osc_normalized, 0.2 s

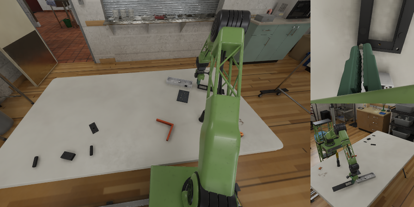R 949 -193 17, 2 -12 -99, -100 -10 -1, 6. Base. Head 2 48. Camera 19 197 747, 67 2 -74, 3 -100 0

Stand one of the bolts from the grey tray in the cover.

[-0.001, -0.002, -0.011, 0.000, 0.000, 0.000, 1.00, 0.000, 0.000, 0.000, 0.000, 0.000]
